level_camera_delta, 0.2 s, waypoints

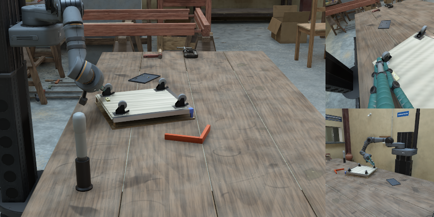R -257 563 1882, 11 47 88, 89 -44 13, 14. Base. Camera 649, 0 33 94, 100 1 0

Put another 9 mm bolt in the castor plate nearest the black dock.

R503473500487500501500 B500500500
